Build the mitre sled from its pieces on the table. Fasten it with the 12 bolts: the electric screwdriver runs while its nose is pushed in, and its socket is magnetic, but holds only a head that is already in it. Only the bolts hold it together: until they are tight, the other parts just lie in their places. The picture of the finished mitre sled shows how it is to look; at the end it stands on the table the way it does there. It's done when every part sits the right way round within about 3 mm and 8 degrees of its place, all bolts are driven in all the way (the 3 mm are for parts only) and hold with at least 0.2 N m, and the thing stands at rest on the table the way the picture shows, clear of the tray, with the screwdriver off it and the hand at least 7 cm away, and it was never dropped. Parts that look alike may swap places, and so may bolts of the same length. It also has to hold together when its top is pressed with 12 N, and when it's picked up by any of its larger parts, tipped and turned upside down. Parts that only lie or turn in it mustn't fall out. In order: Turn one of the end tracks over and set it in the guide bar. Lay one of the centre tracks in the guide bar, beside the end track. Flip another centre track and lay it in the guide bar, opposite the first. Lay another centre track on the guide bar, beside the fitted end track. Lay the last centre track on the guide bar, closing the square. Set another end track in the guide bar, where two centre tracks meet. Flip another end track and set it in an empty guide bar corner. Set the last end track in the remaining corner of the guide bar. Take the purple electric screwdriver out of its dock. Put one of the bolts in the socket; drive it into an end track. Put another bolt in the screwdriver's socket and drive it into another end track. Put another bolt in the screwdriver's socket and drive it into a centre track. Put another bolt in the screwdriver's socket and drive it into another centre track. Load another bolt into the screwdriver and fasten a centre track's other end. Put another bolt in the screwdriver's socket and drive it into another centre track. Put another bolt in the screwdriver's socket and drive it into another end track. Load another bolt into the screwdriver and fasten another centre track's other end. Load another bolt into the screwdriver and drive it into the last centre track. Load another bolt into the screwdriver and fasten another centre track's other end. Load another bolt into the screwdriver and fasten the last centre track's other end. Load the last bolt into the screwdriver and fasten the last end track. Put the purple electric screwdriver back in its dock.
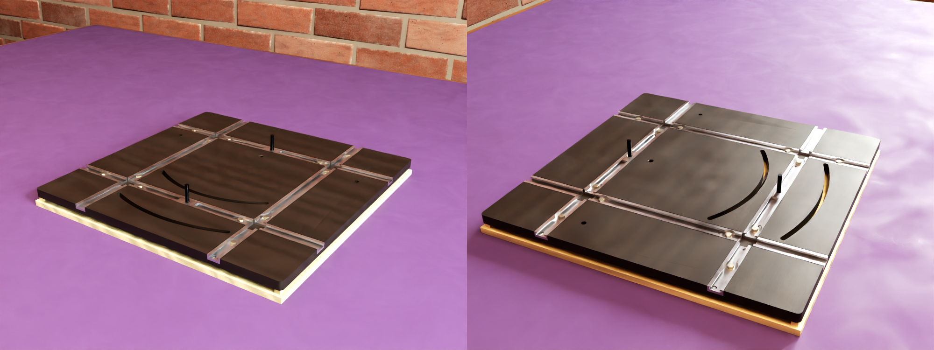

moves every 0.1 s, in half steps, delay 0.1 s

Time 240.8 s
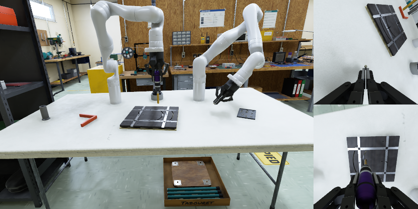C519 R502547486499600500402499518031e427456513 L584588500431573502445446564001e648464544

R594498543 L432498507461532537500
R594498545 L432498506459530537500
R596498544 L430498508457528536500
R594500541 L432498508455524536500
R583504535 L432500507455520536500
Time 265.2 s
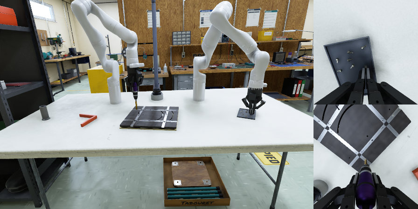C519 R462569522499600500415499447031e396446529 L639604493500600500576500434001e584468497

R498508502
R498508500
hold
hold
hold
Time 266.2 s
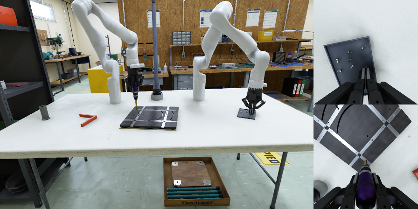C519 R462570523499600499415499447031e397446529 L639604493500600500576500435001e584468497

R498508500
hold
hold
hold
hold
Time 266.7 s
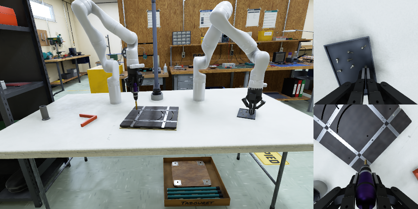C519 R462570523499600499415499447031e397446528 L639604493500600500576500435001e584468497

hold
hold
hold
R496506500
hold
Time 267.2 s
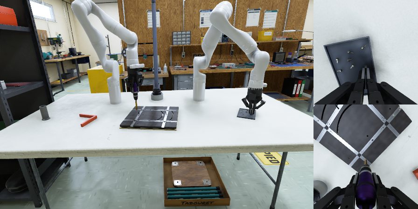C519 R462570523499600499415499447031e397446528 L639604493500600500576500435001e584468497

hold
hold
hold
hold
hold
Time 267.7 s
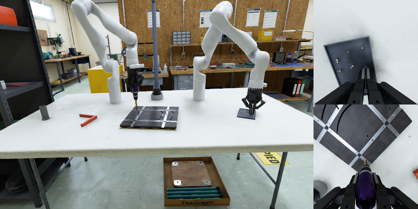C519 R462570523500600499415499447031e397447529 L639604493500600500576500435001e584468497

hold
hold
hold
hold
hold
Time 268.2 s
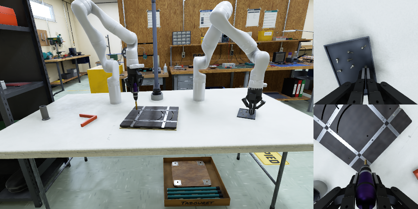C519 R462570523500600499415499447031e397447529 L639604493500600500576500435001e584468497

hold
hold
hold
hold
hold
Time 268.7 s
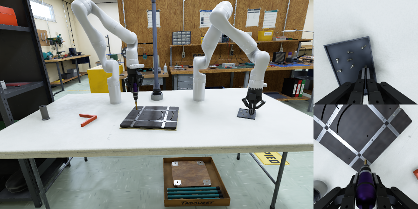C519 R462570523500600499415499447031e397447528 L639604493500600500576500435001e584468497

hold
hold
hold
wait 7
L500500500
R498502500 L498488500
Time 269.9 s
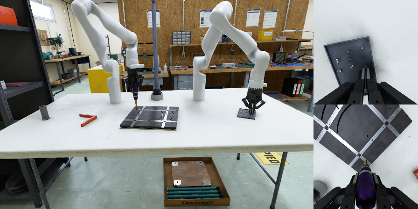C519 R462570523500600499415499447031e397446529 L639604493500600500576500435001e584468497

R500498500 L496472500
R500494500 L486448501498504502500
R500490500 L470438504500510504500
R500476500500500500500 L458446503501528508500
R502462498 L448466506499546516500e499468534
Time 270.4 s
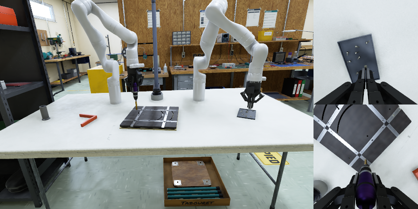C519 R462569523499600499415499447031e397446529 L635593493499600499572500430001e580461504

R510444497500502500500 L450482506498556520500
R520428494500504500500 L456490504496558520500
R543424488500508502500 L460494503491556519500
R567432483502512502500 L460496505489554519500
R589452479500512500500 L460498505488554521500e552484528
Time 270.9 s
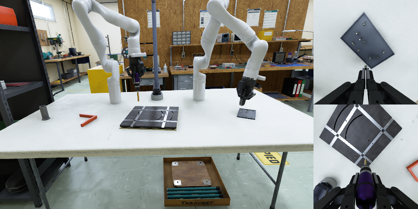C519 R469552521499600499413499451031e395443535 L623589495482598500528505404001e584454511

R598474476500512500500 L460498503488554521500
R604490475500512500500 L460498505486552519500e561486533
R606496475498512498500 L458500505484552519500e572484542
R606498475498514498500 L460498505480552520500e580488548
R606496475498514498500 L458498505478552520500e580496544
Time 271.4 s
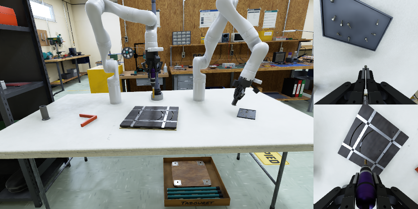C519 R492547515499600500408499460031e417448523 L613589496466594501483494402001e599451520

R606498475500512498500 L460496505476550520500e582500544
R606498475498512498500 L460498505476550520500e586508541
R604500475498514500500 L460500505474548520500e587516539
R603500478498512498500 L460500505472546520500e577520530
R595504478498510498500 L460500505472546520500e575526528
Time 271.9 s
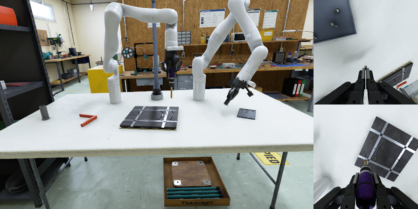C519 R523547508498600500404499473031e443459516 L600588497449586500440465428001e620451531

R583504479 L458498505470546521500
R563506485500504500500 L460498505468544521500
R539506491 L458498505466544523500
R522508494 L458500505464542523500e563540515
R512506497 L460500505462542521500
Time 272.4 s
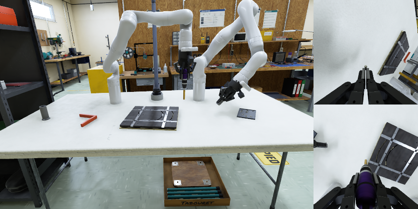C519 R540549504498600500402498478031e462470515 L589588498434575501428437472001e636458536

R504506498 L460500505459540519500
R502504498 L460498505460538521500
L458498505460536521500
L460500505457534520500
L458500505455534520500
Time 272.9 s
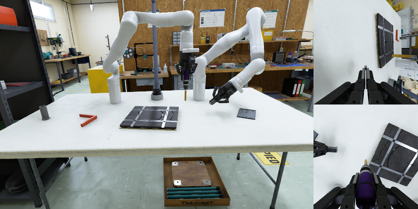C519 R541550503499600500402499478031e464471515 L580588500423564502438424519001e651470540

L460498505454532522500
L460496507454530522500
L460498505451528520500
L460498505451528520500
L460498505449526520500
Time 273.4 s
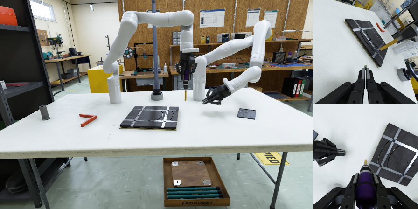C519 R541550503499600500402499478031e464471515 L568587501412548502467436570001e666488543

L460500505449522520500
L458500505449522520500
L460502505447520520500
L458504505447518520500
L452510506451514520500
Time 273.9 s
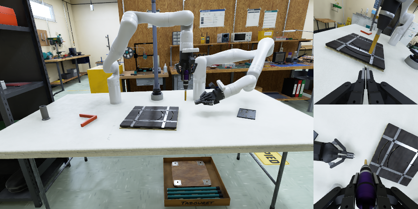C519 R541550503499600500402499478031e464471515 L558587503406533502491470595001e677514547

L444516505459510515500
L448516504473506510500
L458506503
L476502500
hold
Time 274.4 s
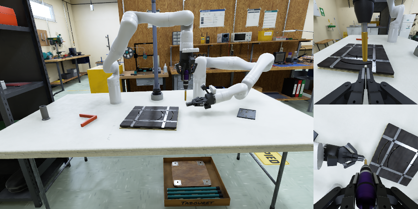C519 R541550503499600500402499478031e464471515 L544590504402522502502500600001e679537545

hold
hold
hold
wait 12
R500502502500504500500
R498508502500510498500
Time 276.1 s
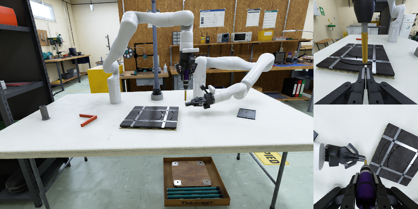C519 R541550503499600500402499478031e464471515 L544590504402522501501499600001e679537544

R498510502500512498500
R498508500500510500500
hold
R500504502500502500500
R500502500
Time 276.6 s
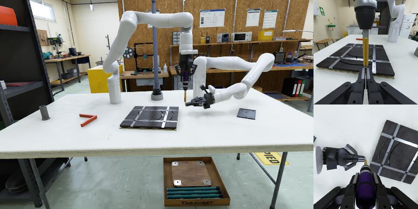C519 R541553504499600500401499486031e463470515 L544590504402522501501499600001e679537544

R500502500
R500502498
R500502500
R502502500
hold
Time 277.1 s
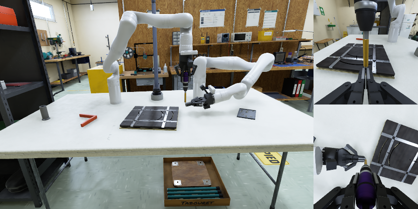C519 R541553504499600500401499486031e463470515 L544590504403522501501499600001e679537544

R502504500
R500506500
R498508500
hold
R498502500
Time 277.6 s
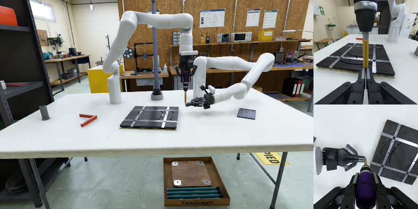C519 R541554504500600500401500486031e463470515 L544591504403523501501499600001e679537544

R500496500
R500496500500510500500
R500500500500526500500
R500502500500526500500
R500506500
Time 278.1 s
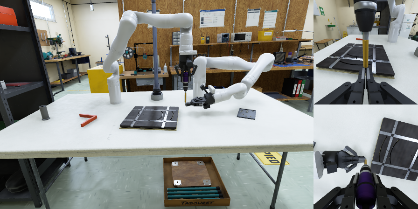C519 R541553504500600500400500495031e463470515 L544590504403522501501500600001e679537544

R498508502
hold
R498502500
R500498500
R500498500500510500500
